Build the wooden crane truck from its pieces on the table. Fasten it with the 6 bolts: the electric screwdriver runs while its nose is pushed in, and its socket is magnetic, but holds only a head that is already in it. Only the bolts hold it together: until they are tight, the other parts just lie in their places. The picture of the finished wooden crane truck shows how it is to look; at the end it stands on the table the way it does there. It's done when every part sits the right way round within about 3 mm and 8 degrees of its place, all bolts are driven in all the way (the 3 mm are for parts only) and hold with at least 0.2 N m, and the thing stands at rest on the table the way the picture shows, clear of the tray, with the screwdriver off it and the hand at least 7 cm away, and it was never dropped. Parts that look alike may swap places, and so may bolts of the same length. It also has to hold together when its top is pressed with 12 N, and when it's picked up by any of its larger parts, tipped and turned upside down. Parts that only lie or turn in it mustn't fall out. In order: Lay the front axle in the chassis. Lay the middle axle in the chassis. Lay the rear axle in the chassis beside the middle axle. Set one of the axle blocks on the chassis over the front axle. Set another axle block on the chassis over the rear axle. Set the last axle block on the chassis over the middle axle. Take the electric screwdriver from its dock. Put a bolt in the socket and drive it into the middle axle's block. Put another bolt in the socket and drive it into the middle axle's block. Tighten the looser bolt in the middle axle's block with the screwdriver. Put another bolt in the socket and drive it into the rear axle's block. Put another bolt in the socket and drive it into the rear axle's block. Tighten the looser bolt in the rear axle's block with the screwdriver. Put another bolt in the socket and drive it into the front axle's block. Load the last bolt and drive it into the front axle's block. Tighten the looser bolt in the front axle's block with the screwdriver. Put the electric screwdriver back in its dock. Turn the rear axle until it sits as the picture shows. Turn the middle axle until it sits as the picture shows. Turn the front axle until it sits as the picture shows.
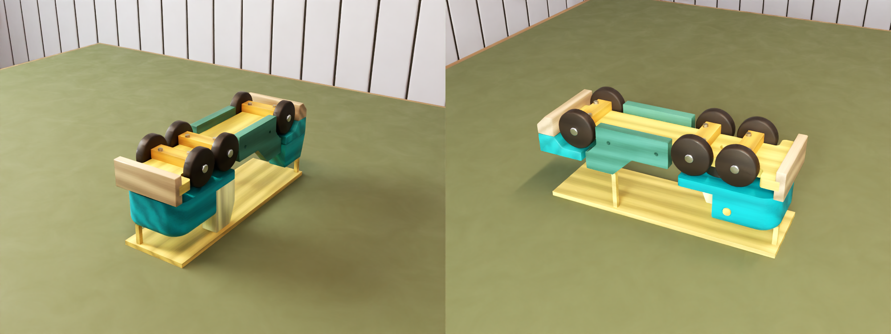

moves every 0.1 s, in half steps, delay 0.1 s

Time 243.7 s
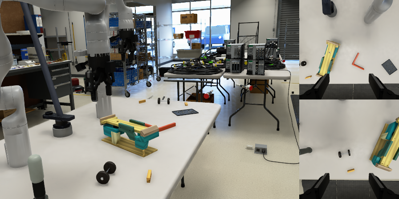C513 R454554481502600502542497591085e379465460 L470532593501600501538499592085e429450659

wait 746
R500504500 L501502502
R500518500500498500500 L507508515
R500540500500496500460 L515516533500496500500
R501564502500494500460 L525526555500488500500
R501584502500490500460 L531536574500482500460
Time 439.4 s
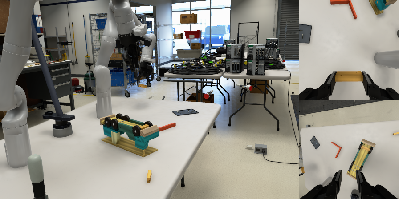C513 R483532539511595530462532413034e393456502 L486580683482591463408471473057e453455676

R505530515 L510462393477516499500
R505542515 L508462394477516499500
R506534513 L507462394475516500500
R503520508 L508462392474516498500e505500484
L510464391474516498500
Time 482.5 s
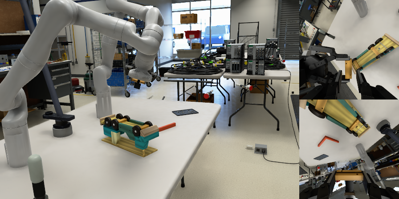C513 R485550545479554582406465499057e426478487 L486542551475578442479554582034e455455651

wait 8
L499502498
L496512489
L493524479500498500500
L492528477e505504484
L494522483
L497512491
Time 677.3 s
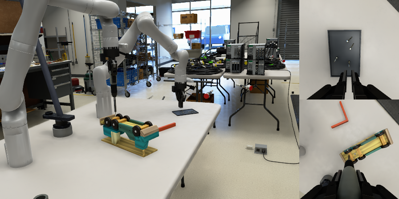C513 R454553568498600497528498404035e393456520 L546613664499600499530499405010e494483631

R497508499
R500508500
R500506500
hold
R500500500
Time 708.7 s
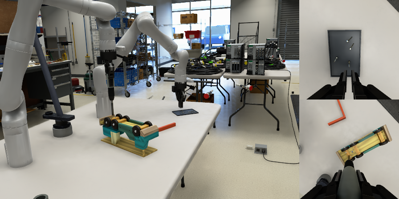C513 R451555562498600497528498404035e388454517 L546613664499600499530499405010e494483631

hold
hold
hold
hold
hold
hold
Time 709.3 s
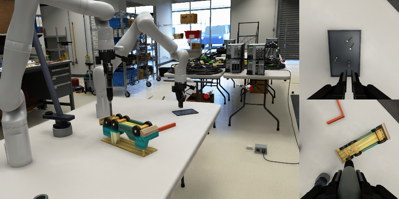C513 R450555560498600497528498404035e387454516 L546613664499600499530499405010e494483631

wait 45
R499500498
R497504499
hold
hold
R500498500
hold
hold
hold
hold
hold
hold
hold
hold
hold
hold
R500502500
R500508500
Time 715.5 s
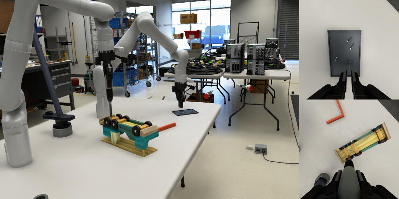C513 R450556560498600497528498404035e387454516 L546613664499600499530499405010e494483631

R500512500
R500510500
R500510500
R500510500
R500512500
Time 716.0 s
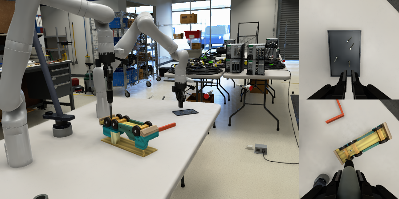C513 R450558560498600497528498404035e388454516 L546613664499600499530499405010e494483631

hold
hold
R499508498
hold
R499508498
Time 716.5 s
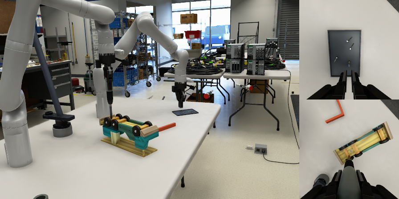C513 R450559560498600497529498404035e388454516 L546613664499600499530499405010e494483631

hold
R499510498
hold
hold
R500508500
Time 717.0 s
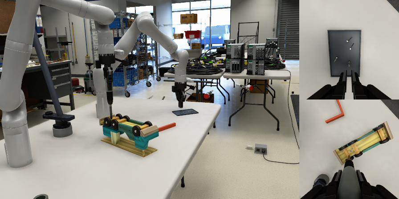C513 R450559560498600497528498404035e388454516 L546613664499600499530499405010e494483631

hold
R499510498
hold
hold
R499510498
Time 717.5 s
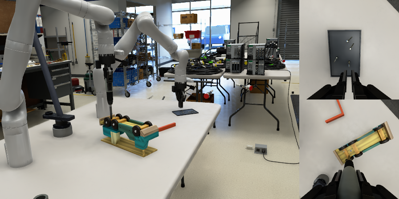C513 R450560560498600497528498404035e388454516 L546613664499600499530499405010e494483631

hold
hold
R500508500
hold
R499510498
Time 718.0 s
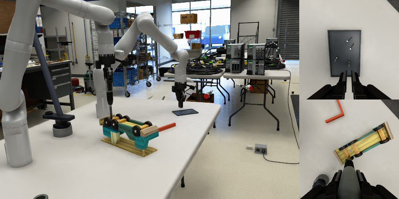C513 R450560560498600497528498404035e388454516 L546613664499600499530499405010e494483631

hold
hold
R500510500
hold
hold
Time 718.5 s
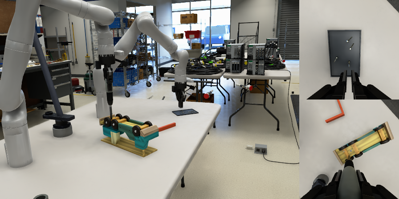C513 R450560560498600497529498404035e388455516 L546613664499600499530499405010e494483631

hold
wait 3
R499510498
hold
hold
R500510500
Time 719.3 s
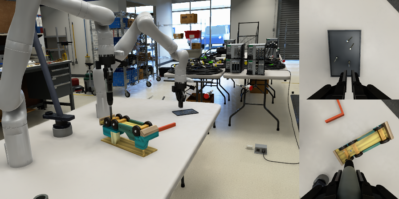C513 R450560560498600497528498404035e388454516 L546613664499600499530499405010e494483631

hold
hold
hold
hold
hold
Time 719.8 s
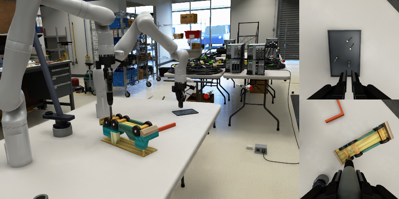C513 R450560560498600497528498404035e389455517 L546613664499600499530499405010e494483631

hold
hold
hold
hold
hold
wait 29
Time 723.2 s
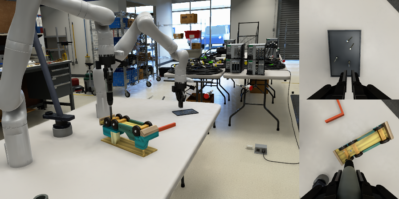C513 R450560560498600497528498404035e389455517 L546613664499600499530499405010e494483631

hold
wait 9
R499508498
R499502498
R500498500
R500494500
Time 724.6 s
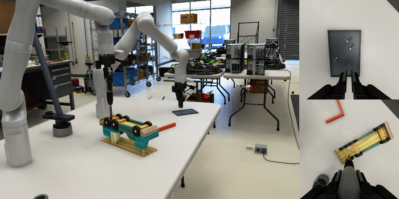C513 R450559560498600497528498404035e388454516 L546613664499600499530499405010e494483631

R500492500
R500488500
R500482500
R500482500
R500488500
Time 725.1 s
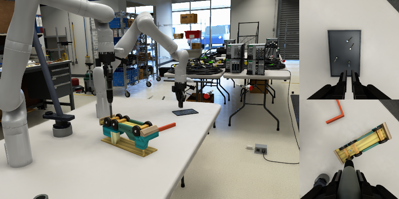C513 R450557560498600497528498404035e387454516 L546613664499600499530499405010e494483631

R500488500
R500486500
R500486500
R500486500
R500488500
